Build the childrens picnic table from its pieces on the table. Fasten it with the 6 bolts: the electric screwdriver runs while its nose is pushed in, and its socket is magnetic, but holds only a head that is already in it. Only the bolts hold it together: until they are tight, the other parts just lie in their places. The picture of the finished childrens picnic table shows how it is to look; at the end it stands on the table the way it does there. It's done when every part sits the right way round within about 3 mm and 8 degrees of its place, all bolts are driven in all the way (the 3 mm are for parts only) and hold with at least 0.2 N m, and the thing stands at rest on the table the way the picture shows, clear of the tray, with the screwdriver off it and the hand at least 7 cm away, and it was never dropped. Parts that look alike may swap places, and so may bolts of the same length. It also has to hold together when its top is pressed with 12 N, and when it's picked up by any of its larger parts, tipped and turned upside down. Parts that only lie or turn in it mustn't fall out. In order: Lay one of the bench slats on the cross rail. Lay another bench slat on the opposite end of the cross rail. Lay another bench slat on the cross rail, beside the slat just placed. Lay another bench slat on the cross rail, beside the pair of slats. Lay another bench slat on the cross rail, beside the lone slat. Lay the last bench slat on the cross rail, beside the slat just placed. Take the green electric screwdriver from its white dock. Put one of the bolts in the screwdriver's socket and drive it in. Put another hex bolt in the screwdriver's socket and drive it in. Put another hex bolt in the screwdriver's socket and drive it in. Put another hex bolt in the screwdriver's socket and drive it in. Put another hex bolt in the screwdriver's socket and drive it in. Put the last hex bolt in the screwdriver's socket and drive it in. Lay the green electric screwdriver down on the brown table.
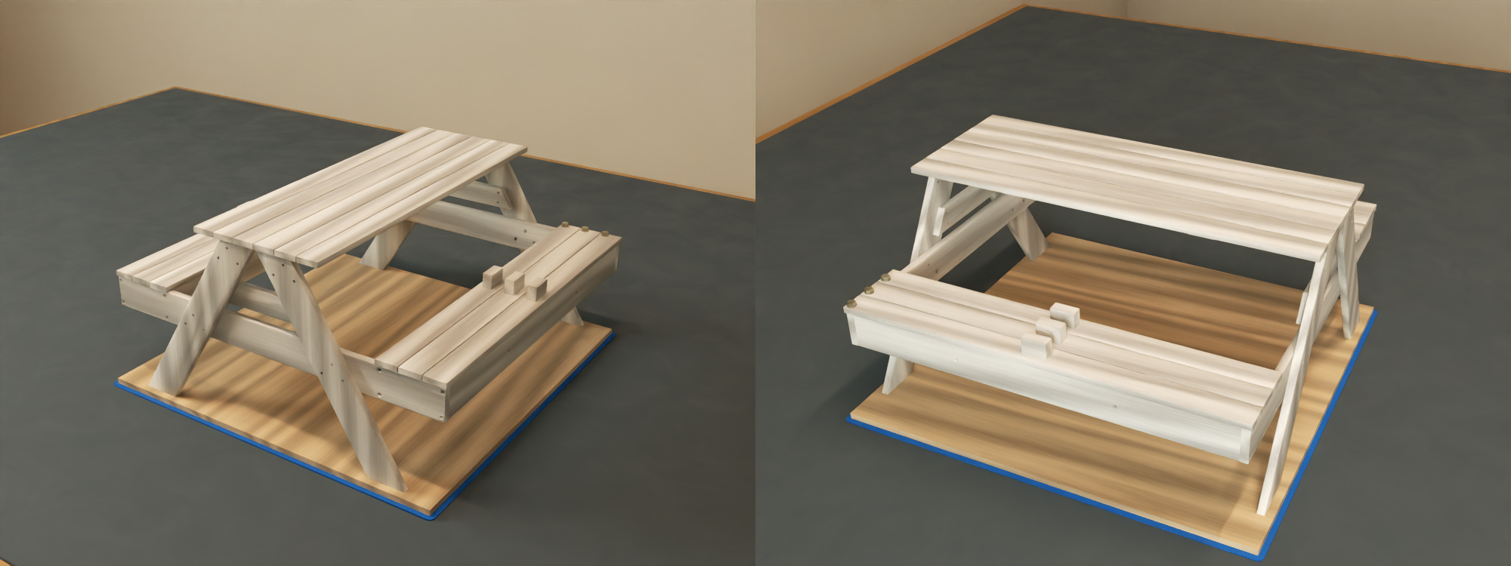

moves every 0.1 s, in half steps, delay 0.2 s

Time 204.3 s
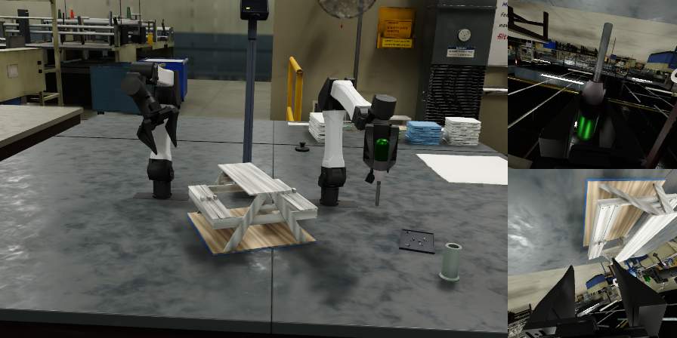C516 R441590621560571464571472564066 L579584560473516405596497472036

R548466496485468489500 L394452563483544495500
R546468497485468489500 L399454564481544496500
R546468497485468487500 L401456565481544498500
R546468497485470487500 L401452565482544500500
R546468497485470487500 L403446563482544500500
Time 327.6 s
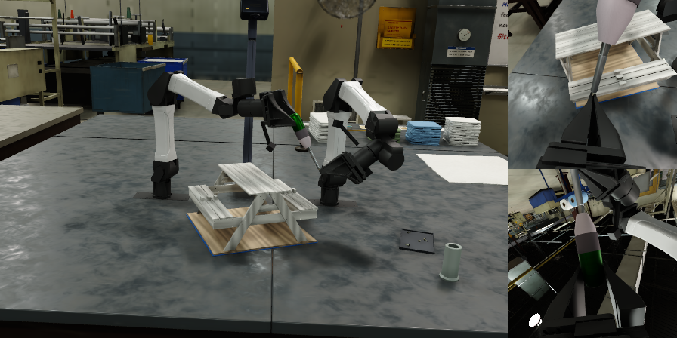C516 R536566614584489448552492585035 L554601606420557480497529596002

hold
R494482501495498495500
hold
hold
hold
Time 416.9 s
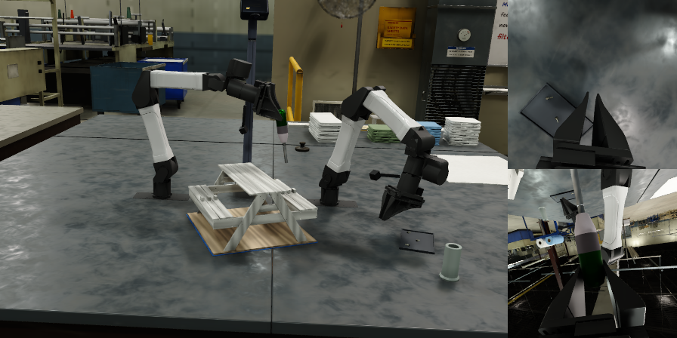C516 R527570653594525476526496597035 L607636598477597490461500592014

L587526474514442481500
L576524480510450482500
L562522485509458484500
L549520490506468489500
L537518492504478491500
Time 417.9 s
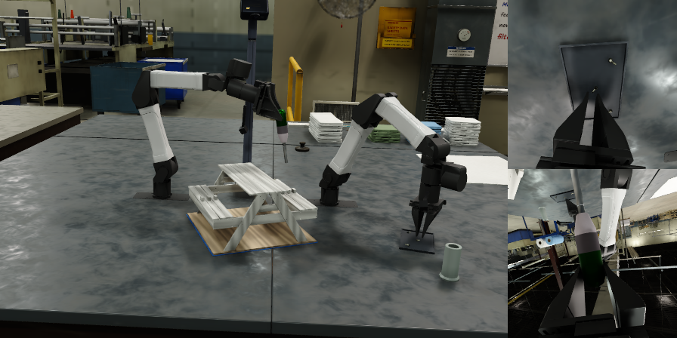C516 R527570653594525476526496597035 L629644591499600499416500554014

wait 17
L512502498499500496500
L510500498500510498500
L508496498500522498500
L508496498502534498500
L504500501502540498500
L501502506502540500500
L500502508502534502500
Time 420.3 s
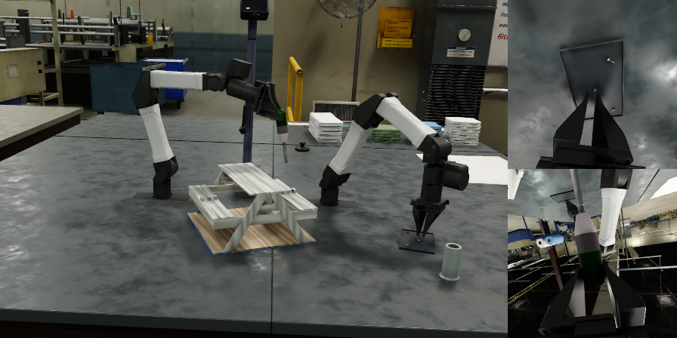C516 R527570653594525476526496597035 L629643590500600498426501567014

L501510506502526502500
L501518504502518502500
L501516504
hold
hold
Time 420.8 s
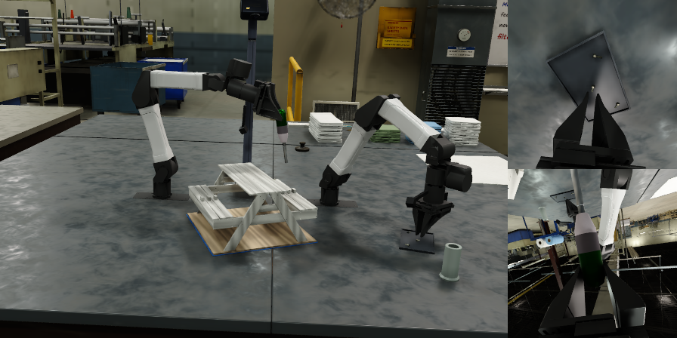C516 R527570653594525476526496597035 L628644591499600499443500582014

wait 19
L504510499
L504516497500502498500
L504520497
L500524502502502500500
L497524507
L499522506
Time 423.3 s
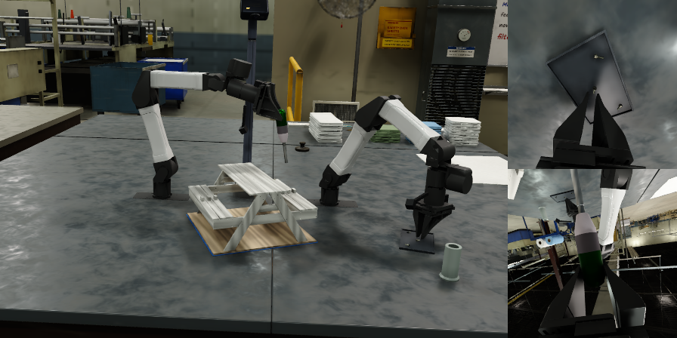C516 R527570653594525476526496597035 L629646591500600498443501582014

L498518502502500502500
L498516502
L498518502502502502496
L498520502
L499520504502500502497
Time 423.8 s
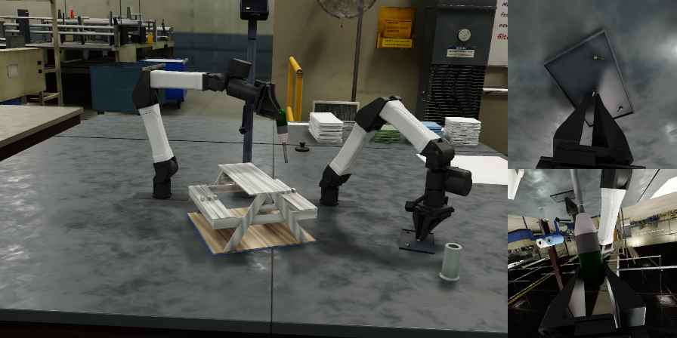C516 R527570653594525476526496597035 L629647591500600498443501582010

hold
L496516503502500502497
hold
hold
hold
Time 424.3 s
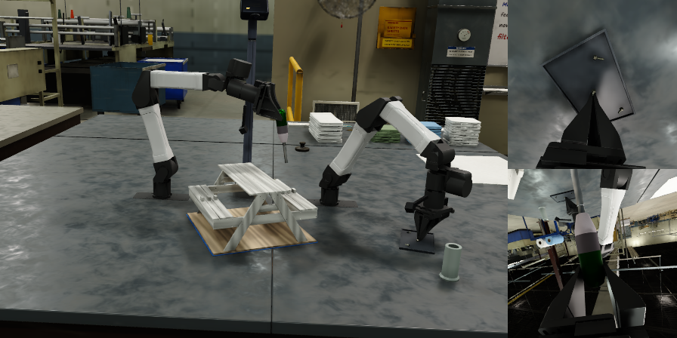C516 R527570653594525476526496597035 L629647591500600499443501582001

hold
L499516504502500502506
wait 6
R506432491493504477500 L495508503500502502500
R508424480495508475500 L484488501499504504500
R510418469496516470500 L468470503494510511500
R515416456497522466500 L442452506490518518500
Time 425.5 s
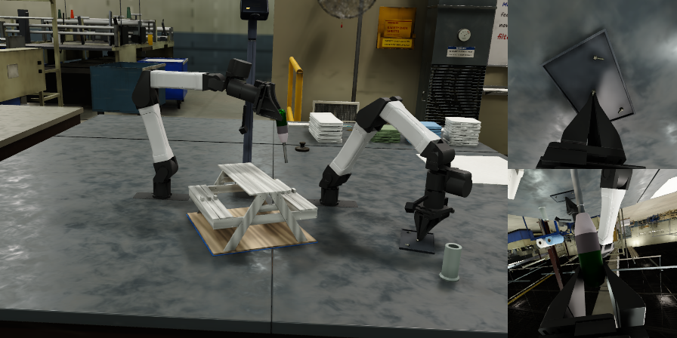C516 R527570653593525474527496596035 L628647591499600499444500583002

R519420445499528464500 L420438508482524522500
R519424435498532462500 L402432512477528527500
R517428433500534459500 L393436518475530530500
R519434433499536457500 L391440524477530529500
R519438435501536457500 L390440531477528529500
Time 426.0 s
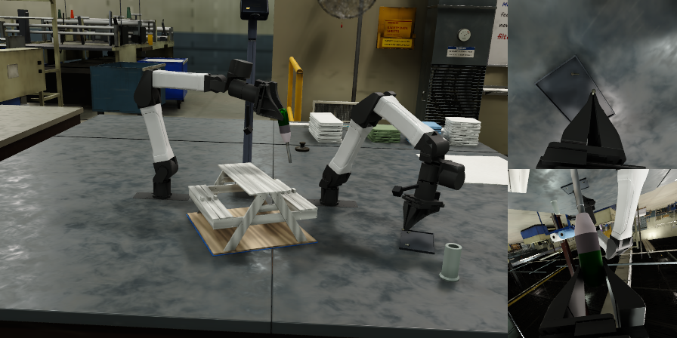C516 R529567643589518458544492589035 L613637593481598489457501590002

R522438436500534459500 L393436528477526527500
R520432439500534459500 L395436524477526527500
R516426438500534459500 L394436520479528527500
R511418436499534457500 L394438522479530527500
R506408438497534454500 L398442521479528527500
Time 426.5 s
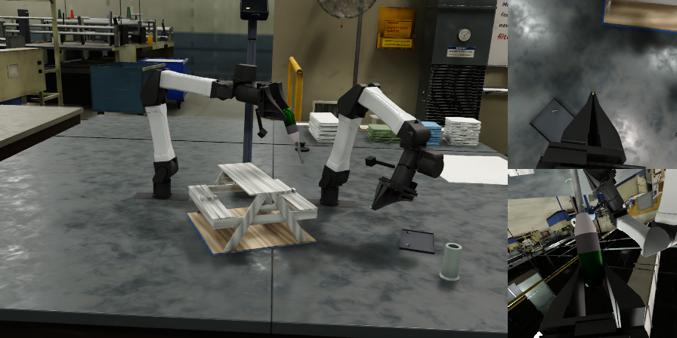C516 R533567627574507433567481572035 L586621598454586479479512597002

R500404443495532454500 L402446522479528529500
R499408447495528454500 L407448523479526529500
R501416455495522456500 L419454523482522524500
R505424462495518458500 L431460522486518521500
R511432473494514462500 L445466521487514517500
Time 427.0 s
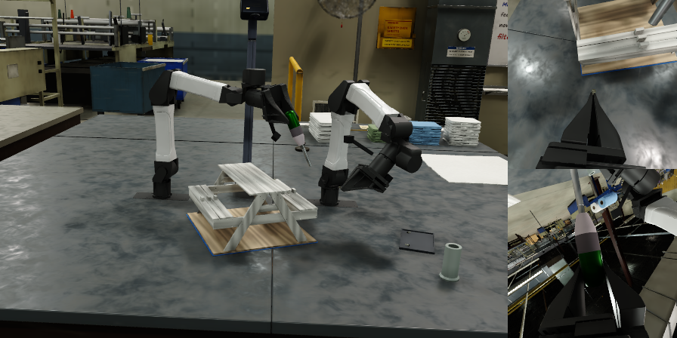C516 R533565616559500419578473556035 L566611602434572478494524597002

R518440486495506466500 L459472521490510512500
R517442494494500469500 L471478516494508509500
L482486512
hold
hold
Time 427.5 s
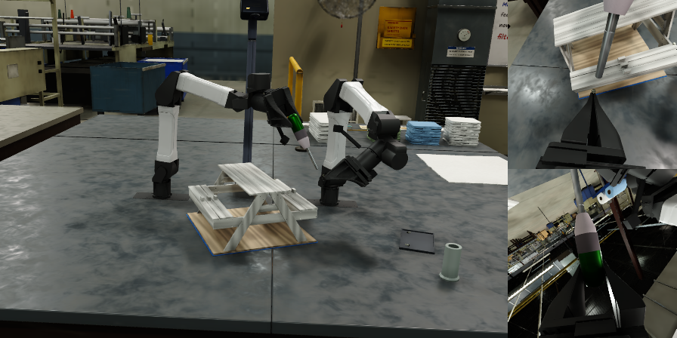C516 R536567612554498416580468551035 L557605605425563479500531595002

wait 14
R498430500 L495492505501500504500
R494424501 L495490503502500508500
R492424502492500473500 L493486504502498510500
R492424502 L491482504502500512500
R492426502 L489484504502500512500
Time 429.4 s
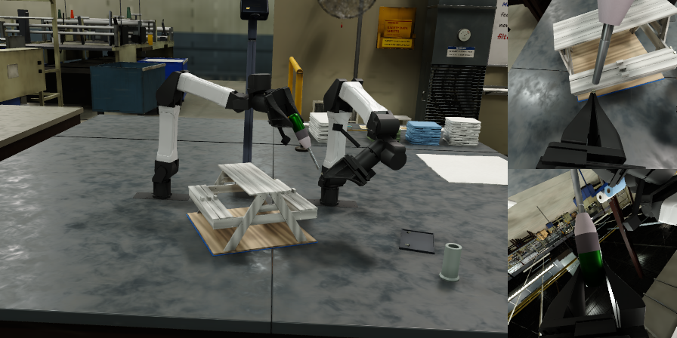C516 R536566612553497415580468551035 L556603605423560479498531595002

R495428503493500475500 L491486504504500509500
R494432501 L490488502504500507500
R494436499493500477500 L490486502502500508500
R496440501494500479500 L492484502502500508500
R496444503 L492482502502500508500
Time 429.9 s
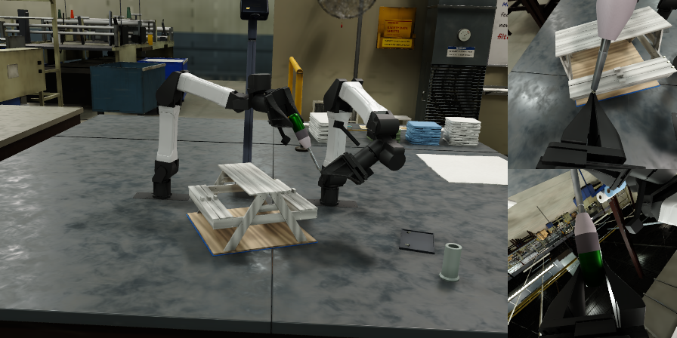C516 R536566612553497415580468551035 L554601606420557480497529596002

R496446499496500480500 L490482502502500510500
L492482502
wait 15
R498452502496498482500 L494482499500498508500
R501458506497496484500 L495482495496498509500
R504460507
L491480496494500509500
hold
L493482495
hold
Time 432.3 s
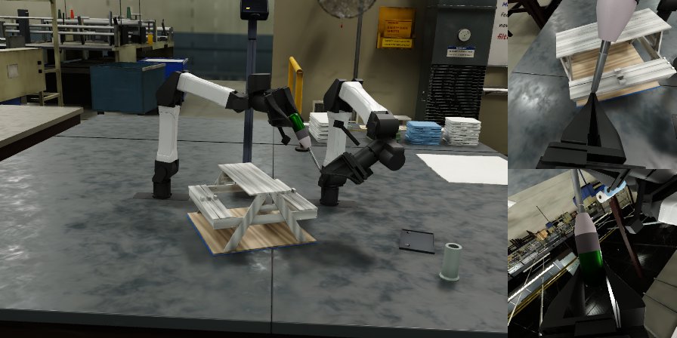C516 R536566612554497416579467552035 L554601606420557480497530595002

L493482495
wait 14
R501462504497496486500
R501470504492490491500 L491478498498500509500
R499480506487482498500 L488474502498500513500
R499484506484474501500 L488472502500498512500
R497484507482470502500
R497484507480466502500
R497484507478466504500 L488474502
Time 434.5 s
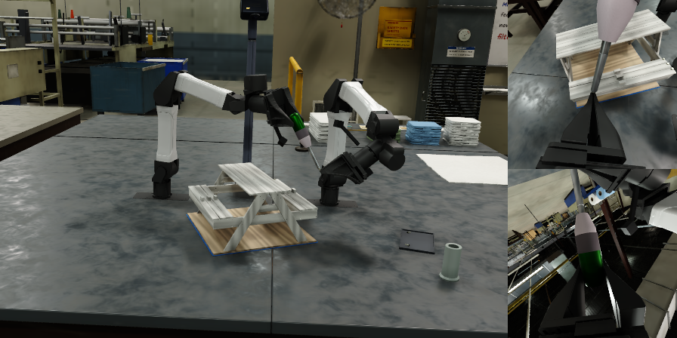C516 R536566613564493424573475564035 L554601606420556480497529596002

R497484507476466505500
R495486507476468505500
R495486505480470502500
R495486503482476502500
R495486503488484500500
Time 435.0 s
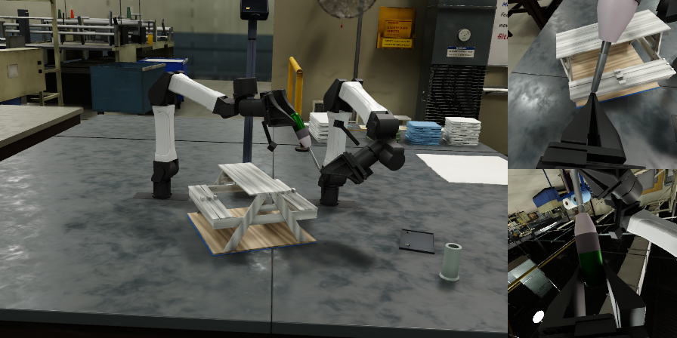C516 R537566614583488445554491584035 L554601606420556480497529596002

R495486503491492498500
hold
hold
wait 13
R496488499492492500500
R500490498488486502500
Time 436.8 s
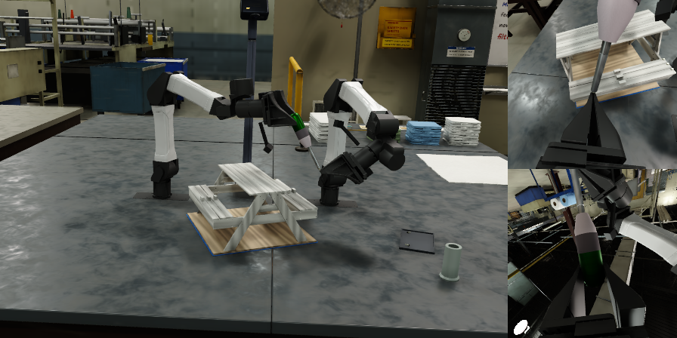C516 R537566614586488451548495587035 L554601606420556480497529596002

R502492498484478503500 L486472503
R503494495481474506500 L486472503500498512500
R503496495479470508500
R503498495479468508500
R501496496479470508500
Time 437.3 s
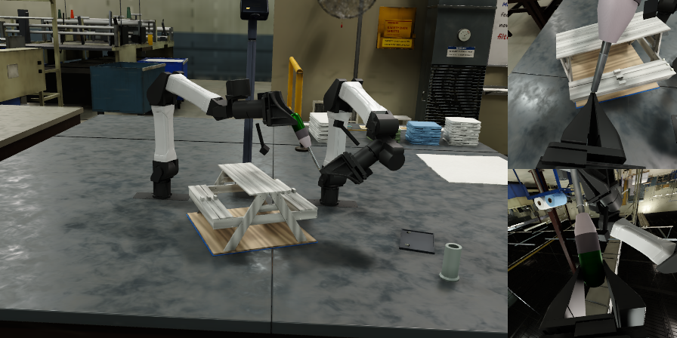C516 R537566614595488470531507595035 L554600606420556480496528596002

R501494494479470506500
R501494494481474506500
R500494492483478506500
R502494491486486503500
hold
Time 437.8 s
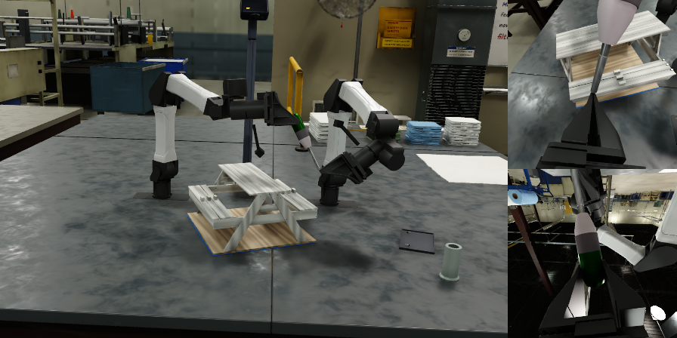C516 R536566615600493497505522597035 L554600606420556480497529596002

R502494489
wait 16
R501476494493502493500 L492482502500500508500
R496444499487502484500 L498494500498500502500
R492430502484502481500 L500500500500500500514
R492428502 L498500500500500500512
R492430502484502481500
hold
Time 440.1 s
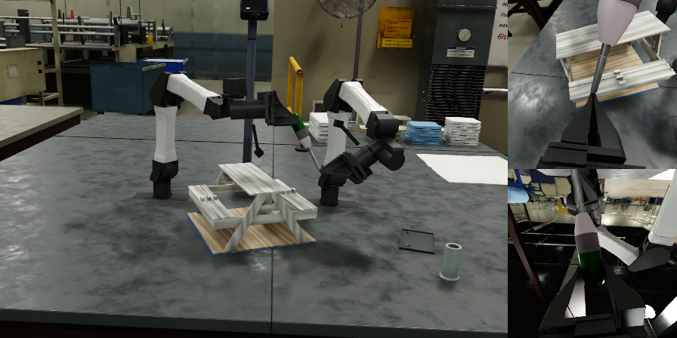C516 R536566616600492499503523597035 L554601606420556480497529596015

hold
L500500500
R484424503484502481500 L503500493496504499500
R472418504488506482500 L507498482489512498500
R456414505495510485500 L499496467480524500500
R440414506499516486500 L476492454474538501500
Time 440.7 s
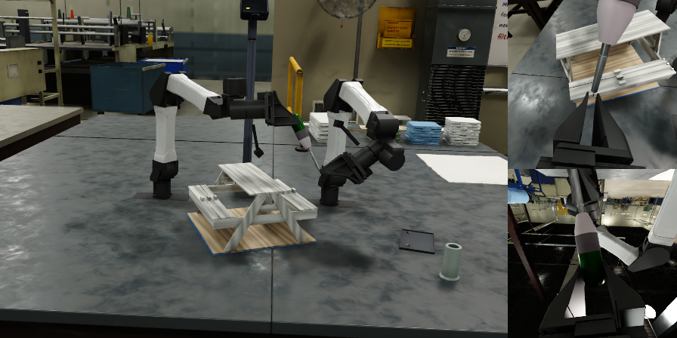C516 R535566615600493498504522598035 L554601605420556481499531595014

R427418505502520487500 L442488449470550504500
R421426504504524489500 L416486448468554504500
R417432505506526491500 L401486457471552506500
R414440507508528490500 L395486464475550507500
R412444510508530490500 L390488472477546507500
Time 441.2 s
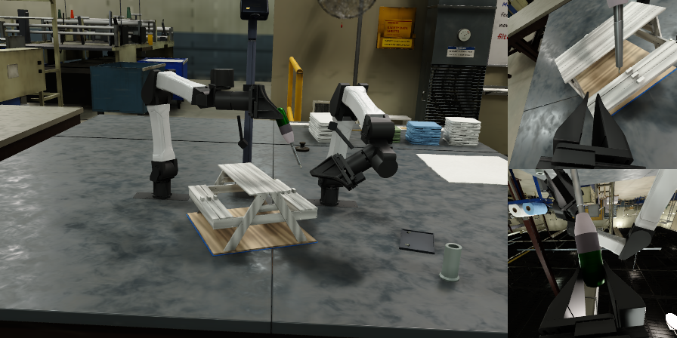C516 R521562616598499482518508598035 L541599594415552499532554578014

R413448512506530489500 L388492482478542504500
R413448514504532489500 L386492491480538504500
R411448514502532489500 L387490495482534504500
R410448518502534487500 L384490503484530503500
R408450519500534488500 L382490512488526502500
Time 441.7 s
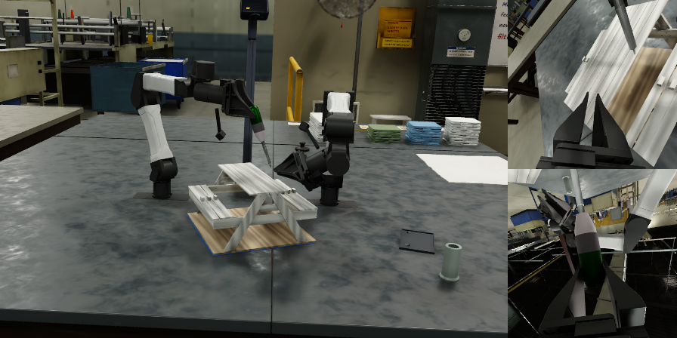C516 R501562619591508459541495591035 L514596590416552519553567552014

R406454521498536488500 L381492518491524504500
R404460522496536491500 L382498520493522506500
R404468522494536493500 L385500526497518507500
R406478521494536493500 L386500530500518508500
R410486518495536495500 L389502535504518509500
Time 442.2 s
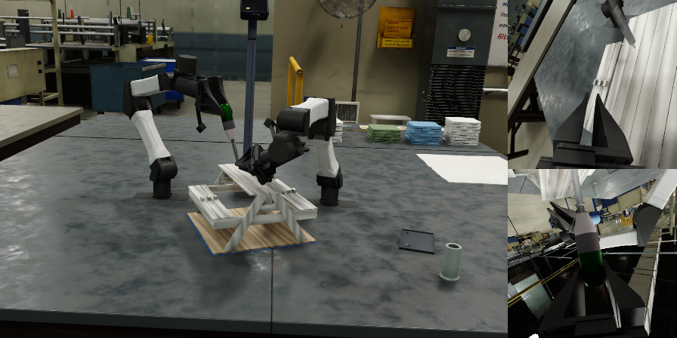C516 R479563625576516437565490576035 L487594595419550531559573535014

R415496515497534496500 L392510541508518511500
R427500511495530497500 L401518547515516511500
R436502507496526499500 L410522549517516511500
R448500505494524499500 L424524546517516511500
R457496499494520499500 L439528543516516509500
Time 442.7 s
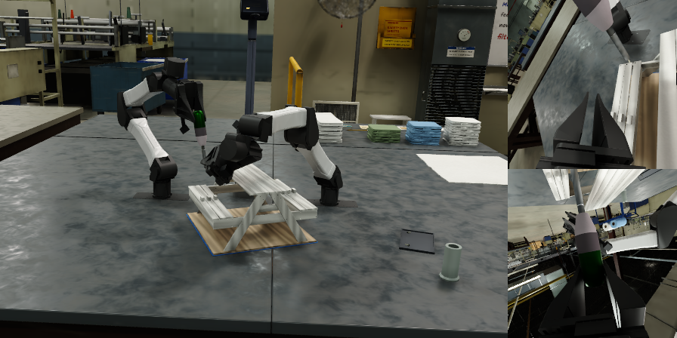C516 R460572630558526423581492558035 L463596606421542545558575532014

R472494493491516498500 L454526536516514507500
R483488489491510498500 L465524528513512505500
R493484485489506496500 L475518517509508504500
L486510509
hold
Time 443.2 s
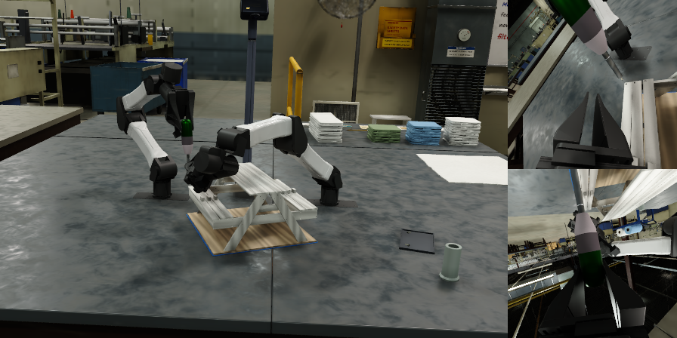C516 R452579630547534419587496549035 L454601614424533556558574534014

R506464491486502491500
hold
hold
hold
hold
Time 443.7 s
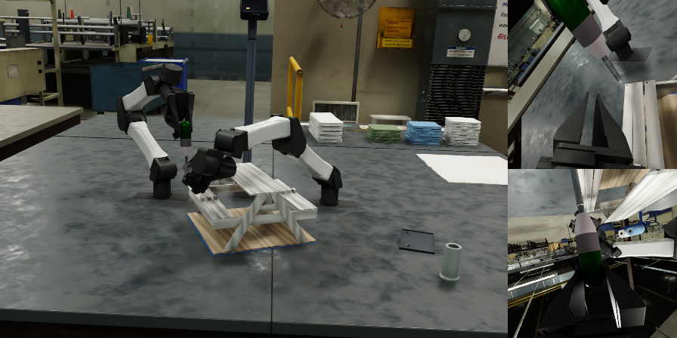C516 R452580630547534418587497549035 L453601614424533557558574534014

hold
hold
hold
hold
hold
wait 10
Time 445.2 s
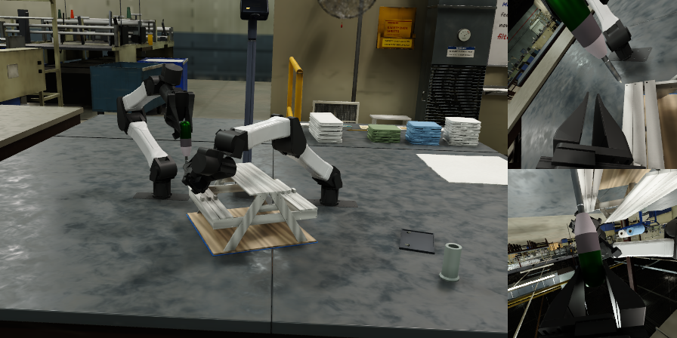C516 R452580630547534418587497549035 L453601614424533557558574534014

hold
hold
hold
hold
hold
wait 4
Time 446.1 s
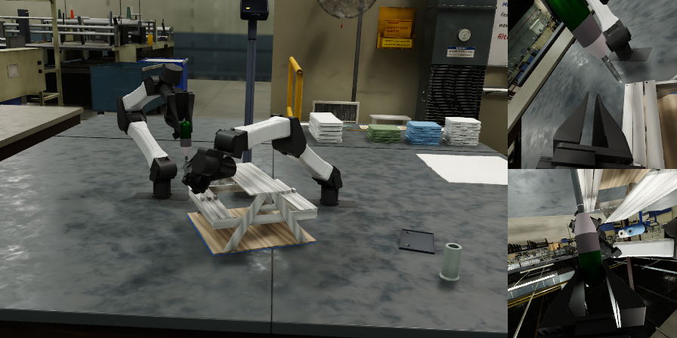C516 R452580630547534418587497549035 L453601614424533557558574534014

hold
hold
hold
hold
hold
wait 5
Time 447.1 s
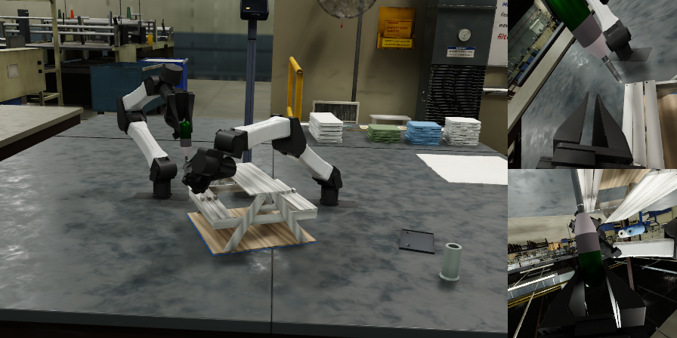C516 R452580630547534418587497549035 L453601614424533557558574534014

R508460490485500489500
R513452493485498487500
R518448496483494485500
R518446496
hold
R511446492483498487500
hold
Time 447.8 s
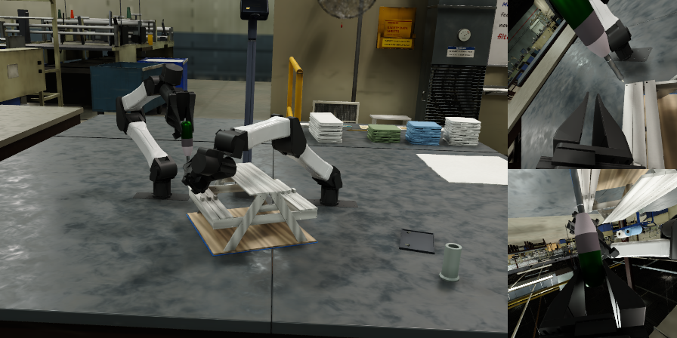C516 R454580631549534420586497551035 L453601614424533557558574534014

hold
hold
hold
hold
hold
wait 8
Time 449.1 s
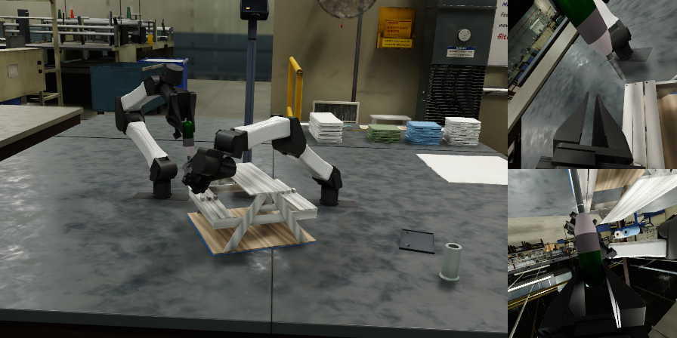C516 R454580631550534420585496552035 L453601614424533557558574534014

hold
hold
hold
R506448489481500488500
hold
R506448489482500490500
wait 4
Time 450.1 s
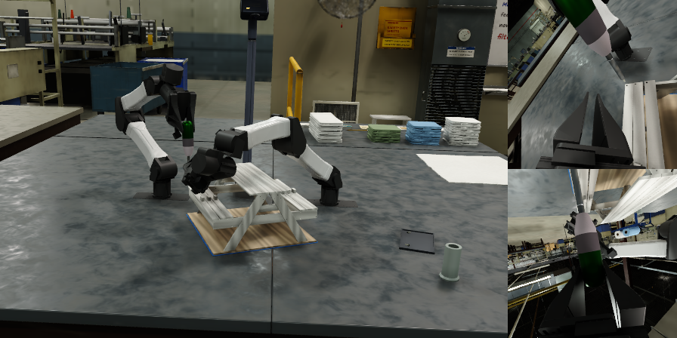C516 R454580631550534420585497552035 L453601614424533557558574534014

hold
hold
hold
hold
hold
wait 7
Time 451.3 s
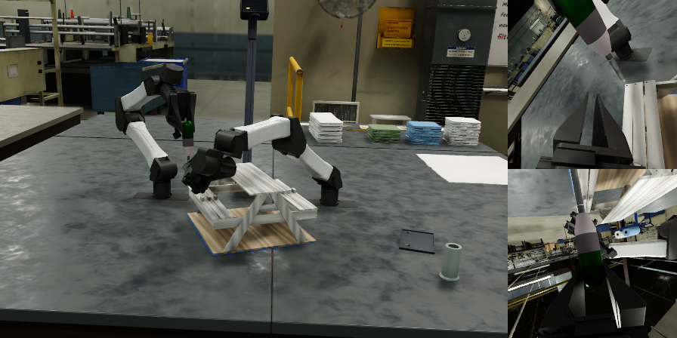C516 R454580631550534420585497552035 L453601614424533557558574534014

hold
R507450486
R511458483484500491500
R514464479487500495500
R516468476491500494500
R518470476492502491500
R518468478490500492500
R516472478490500492500
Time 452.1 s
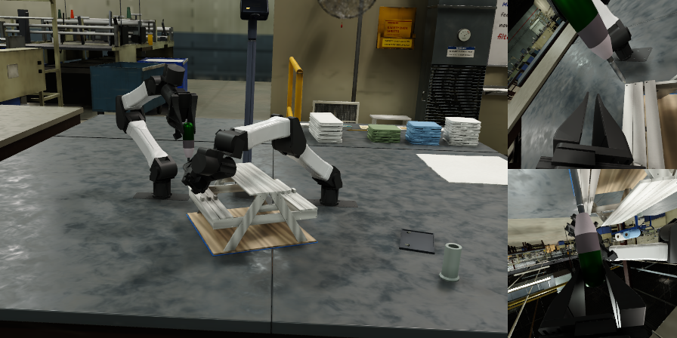C516 R455582630548538421586498552035 L453601614424533557558574534014

R514484479493500493500
R514492481495500495500
R515492483495500495500
R515494485
hold
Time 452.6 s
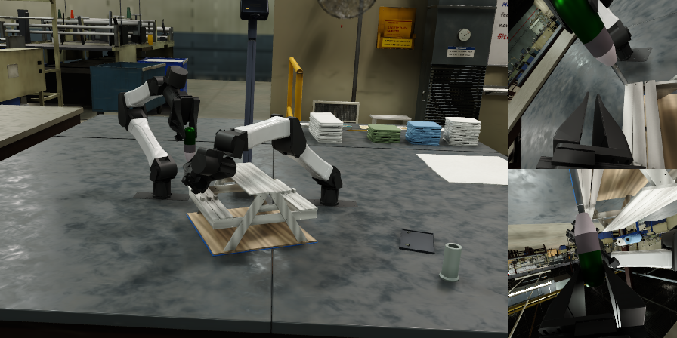C516 R456585628547543423586498551035 L453601614424533557558574534014

R512484487
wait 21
R509472492492500491500
R507450493485500487500
R503436495480500484500
R504438497
R504442497
R502444498
hold
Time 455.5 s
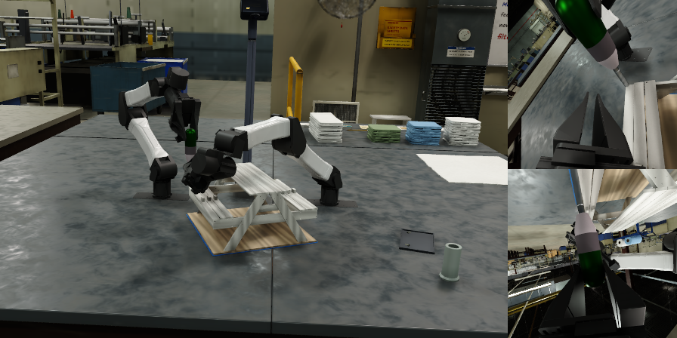C516 R456585628548542423586498552035 L453601614424533557558574534014

hold
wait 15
R505448493
R503444495
R504438497481500486500
R504438497
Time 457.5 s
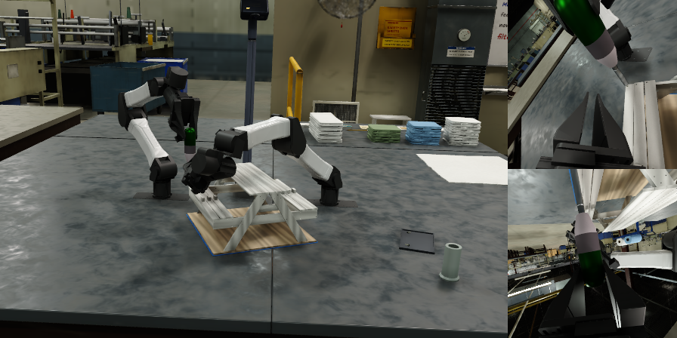C516 R456584629548541422586498552035 L453601614424533557558574534014

R502442498
R501446496
R501448496
hold
hold
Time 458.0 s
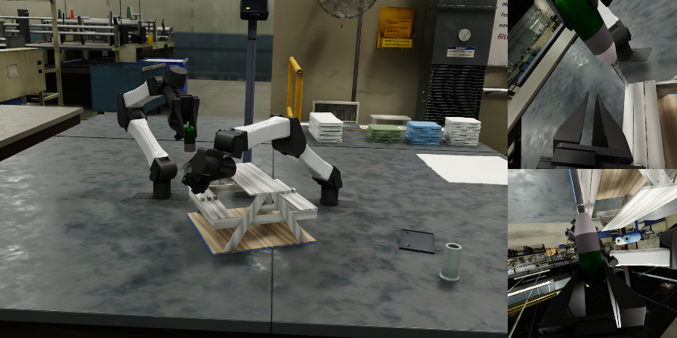C516 R455583630549539422585497552035 L453601614424533557558574534014

R503450493
hold
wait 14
R501442494480504484500
R499434496478504482500
R497438496
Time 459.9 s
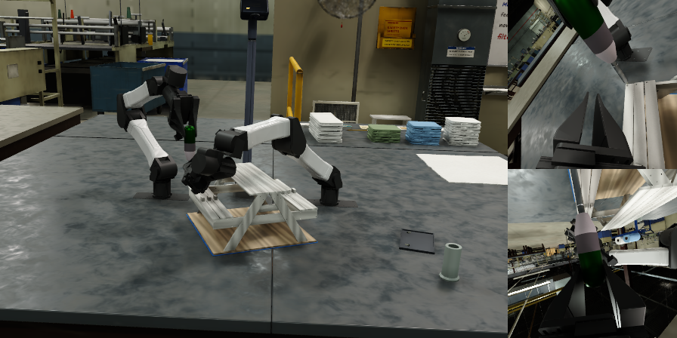C516 R455582630549539422585497552035 L453601614424533557558574534014

R499446496
R499450496483502487500
R501450494
hold
hold
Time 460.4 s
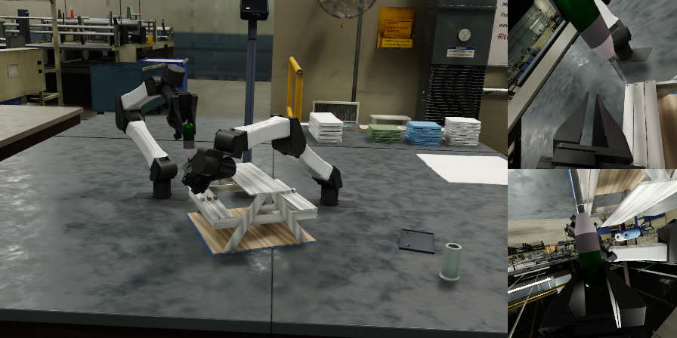C516 R454581631549537421585497552035 L453601614424533557558574534014

hold
hold
hold
hold
hold
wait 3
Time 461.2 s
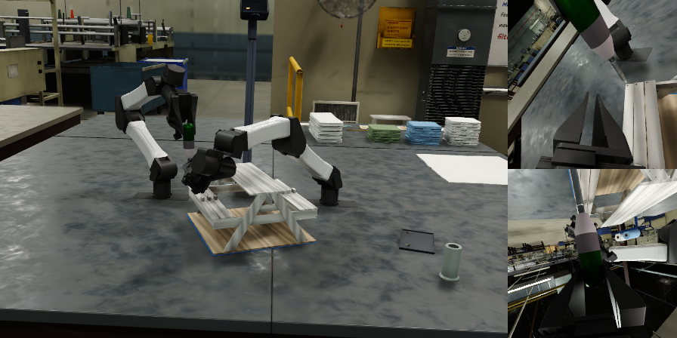C516 R454581631549537421585497552035 L453601614424533557558574534014

hold
hold
hold
hold
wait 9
R503450493
